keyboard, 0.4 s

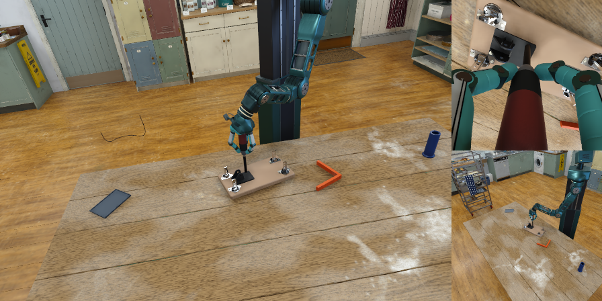R -4 715 1046, -3 100 0, 97 3 25, 24, tips 0 -21 152, 16 9 151, -18 10 152. Base. Camera 870, -6 56 82, 99 11 0

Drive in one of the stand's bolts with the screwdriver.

> f1 x15
